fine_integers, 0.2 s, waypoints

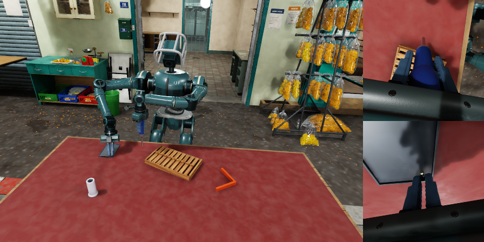R 537 -266 781, 40 14 -91, -34 94 0, 8. L 469 -74 957, -1 -1 -100, -99 16 0, 35. Base. Camera 1544 399 1625, -87 -18 -47, -22 98 3
53741,-26616,78097,-4702,26693,1026,800,46930,-7435,95710,20249,-23854,104,3538,0,0,0

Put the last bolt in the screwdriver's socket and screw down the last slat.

53760,-26602,77653,-4699,26690,1027,900,46962,-7374,95796,20354,-23795,98,0,0,0,0
